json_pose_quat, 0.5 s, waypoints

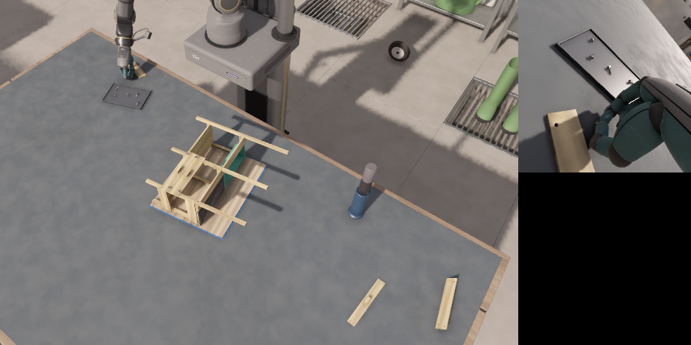R 288 -279 1, -3 8 -100, 94 34 0, 0, tips 15 35 89, 16 46 91, 5 37 54. Base. Camera 1060 824 1138, -49 -33 -81, -57 82 1
{"arm": {"position": [0.288, -0.279, 0.001], "rotation": [0.034, -0.573, -0.819, -0.024], "gripper": 0.000, "thumb": [0.015, 0.035, 0.089], "index": [0.016, 0.046, 0.091], "middle": [0.005, 0.037, 0.054]}, "base": [0.000, 0.000, 0.000]}

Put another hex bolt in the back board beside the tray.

{"arm": {"position": [0.289, -0.277, 0.010], "rotation": [0.034, -0.572, -0.819, -0.025], "thumb": [0.015, 0.036, 0.089], "index": [0.016, 0.044, 0.090]}}
